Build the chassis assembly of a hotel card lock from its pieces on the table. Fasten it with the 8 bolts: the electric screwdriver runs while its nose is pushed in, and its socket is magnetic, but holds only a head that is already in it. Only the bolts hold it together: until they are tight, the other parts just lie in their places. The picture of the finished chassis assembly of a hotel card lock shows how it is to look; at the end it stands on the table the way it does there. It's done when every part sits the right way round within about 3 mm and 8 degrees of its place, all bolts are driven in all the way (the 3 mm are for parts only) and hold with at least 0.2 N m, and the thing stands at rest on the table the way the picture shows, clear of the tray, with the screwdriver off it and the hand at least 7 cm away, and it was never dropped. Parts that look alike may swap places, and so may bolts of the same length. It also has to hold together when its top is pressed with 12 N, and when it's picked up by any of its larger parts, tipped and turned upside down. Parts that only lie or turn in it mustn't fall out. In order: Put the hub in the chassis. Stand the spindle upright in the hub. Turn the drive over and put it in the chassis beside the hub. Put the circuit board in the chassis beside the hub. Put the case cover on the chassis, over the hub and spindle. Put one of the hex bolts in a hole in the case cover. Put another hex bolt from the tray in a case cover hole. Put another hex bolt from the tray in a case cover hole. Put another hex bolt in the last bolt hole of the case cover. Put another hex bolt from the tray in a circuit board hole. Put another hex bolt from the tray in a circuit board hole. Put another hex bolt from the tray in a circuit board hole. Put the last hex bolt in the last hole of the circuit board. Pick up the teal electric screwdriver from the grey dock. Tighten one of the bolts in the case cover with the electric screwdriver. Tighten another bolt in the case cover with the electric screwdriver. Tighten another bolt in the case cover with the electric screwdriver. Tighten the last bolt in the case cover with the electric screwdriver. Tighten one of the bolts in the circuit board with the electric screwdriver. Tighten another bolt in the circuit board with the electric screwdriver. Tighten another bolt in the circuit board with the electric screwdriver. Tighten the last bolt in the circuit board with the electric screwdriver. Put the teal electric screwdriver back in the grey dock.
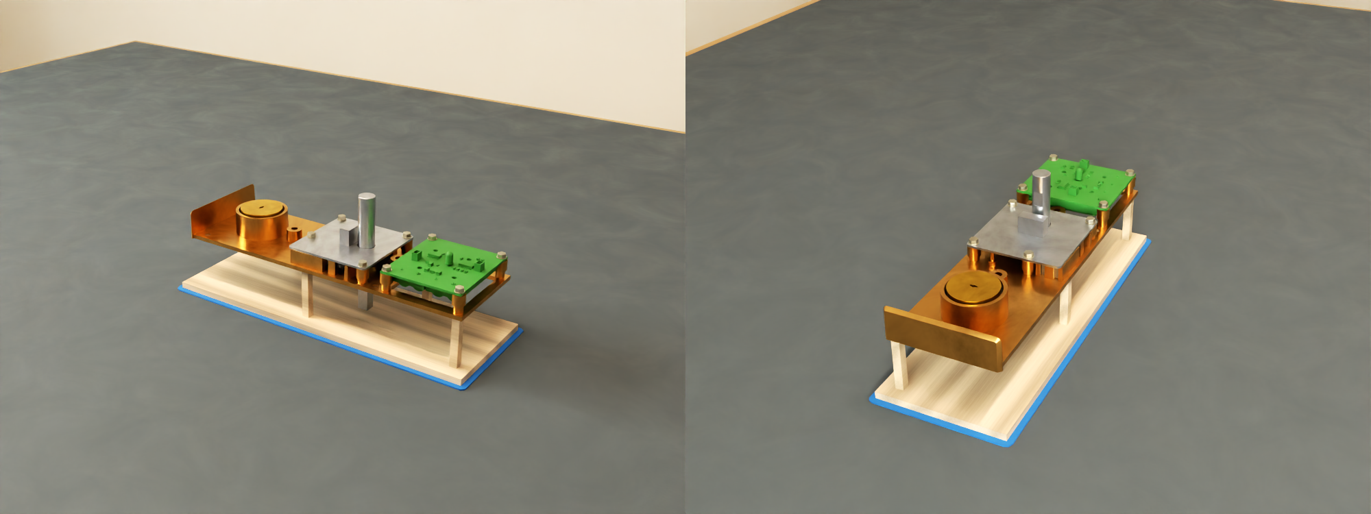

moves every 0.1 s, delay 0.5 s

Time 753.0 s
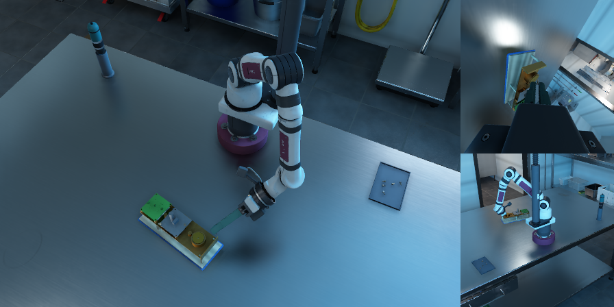C555 R486761371419549468488432427006

R481508519521501510500
R488511513514501507500
R493512508509501504500
R496510504
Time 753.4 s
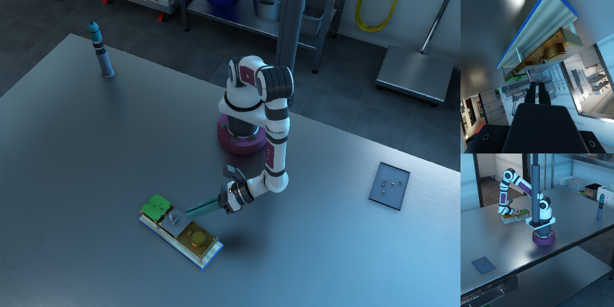C555 R469759383408535482506468405006

R498507501
hold
R500501500
hold
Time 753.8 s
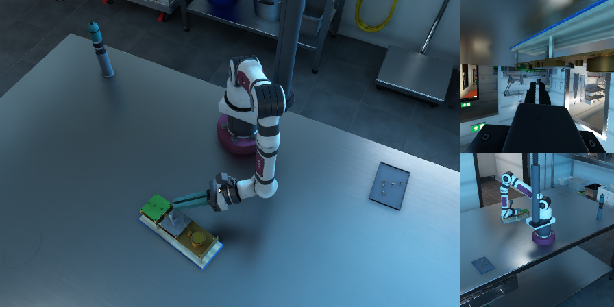C555 R462762390404526491508495400006

hold
hold
hold
hold
